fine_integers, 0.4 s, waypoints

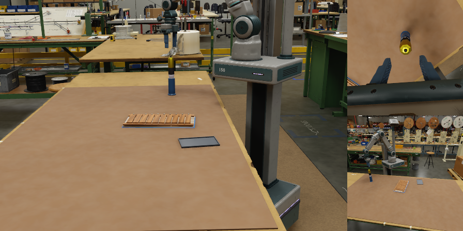R 100 -462 286, 0 0 -100, -100 -1 0, 56. Base. Camera 1824 1027 547, -73 -62 -28, -65 76 -2
9982,-46235,28606,22256,-22132,22,5629,0,0,0

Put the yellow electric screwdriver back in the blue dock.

done
